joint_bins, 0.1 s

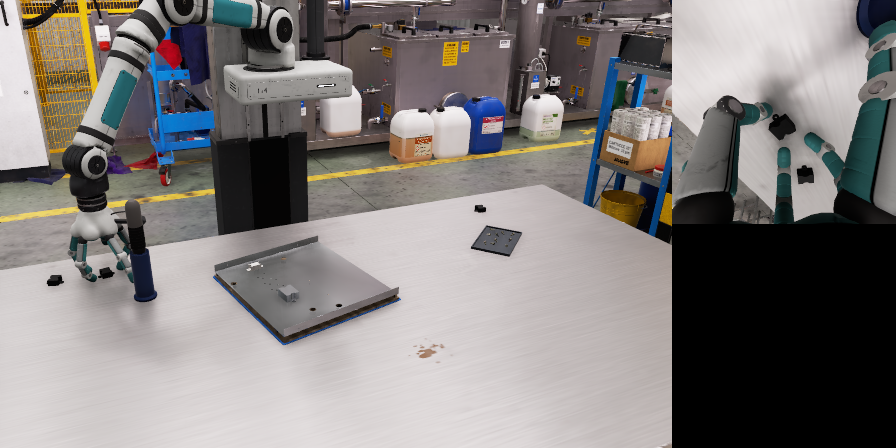R joints 55 70 74 0 36 23, 415 -509 19, 0 -1 -100, 21 -98 1, 55, tips 0 -36 147, 113 -36 129, 21 29 147, -20 28 146, -113 -36 129. Torso joints 780. Base. Camera 1702 -468 650, -85 35 -40, 38 93 0

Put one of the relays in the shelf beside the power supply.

128 128 128 128 128 128 71 128 131 128 128 128 128 126 126 128 130 126 128 128 128 128 128 128 128 128
